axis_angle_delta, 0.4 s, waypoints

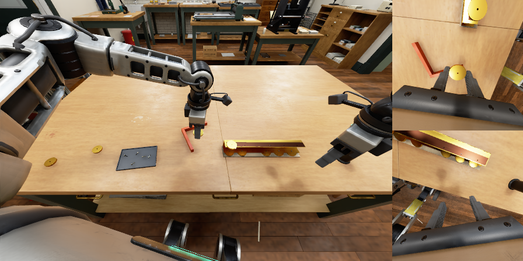R 385 -290 158, 0 0 -100, 70 -71 0, 56. L 435 89 108, -1 1 -100, -99 -11 0, 38. Base. Head 14 48. Camera 117 19 473, 65 16 -74, 24 -97 0

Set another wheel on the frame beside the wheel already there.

right position: 0.0 0.0 -0.1; rotation: 0.70 0.70 -0.17 0.1
left position: 1.9 -14.3 -0.4; rotation: -0.01 0.00 -1.00 19.9; gripper: 2.8
base: 0.0 0.0 0.0
head: -0.1 0.0
